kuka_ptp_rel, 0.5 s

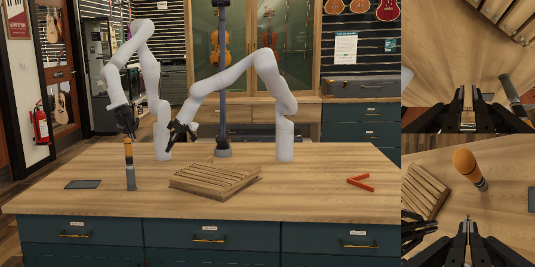R joints -35 11 -6 119 -28 54 50, 398 -382 218, 20 34 -92, 9 -94 -33, 2. L joints 21 55 -64 93 60 38 168, 339 -224 147, 0 -50 -87, 100 0 0, 14. Camera 2002 176 633, -96 -14 -24, -14 99 -4

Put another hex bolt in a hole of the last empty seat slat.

R: PTP_REL {A1 -0.74, A2 -0.55, A3 -3.51, A4 2.08, A5 -0.01, A6 0.28, A7 19.05}
R: GRIP(0.0)
